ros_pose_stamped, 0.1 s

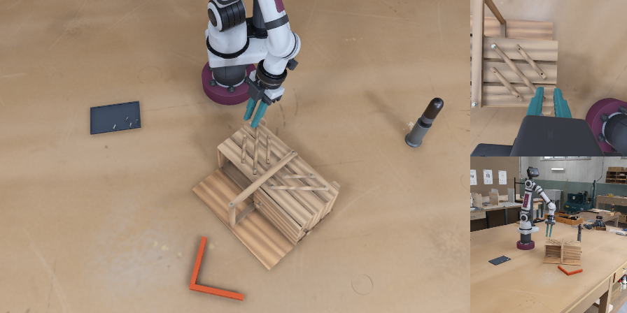R 257 28 168, 10 -27 -96, -85 -53 6, 16. Camera 879 -82 1090, -49 5 -87, 13 99 -1
pose: {position: {x: 0.2568, y: 0.0284, z: 0.1677}, orientation: {x: 0.867, y: -0.477, z: 0.110, w: 0.096}}
gripper: {position: 0.0161}

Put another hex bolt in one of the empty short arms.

pose: {position: {x: 0.2585, y: -0.0038, z: 0.1679}, orientation: {x: 0.881, y: -0.461, z: 0.064, w: 0.088}}
gripper: {position: 0.0142}
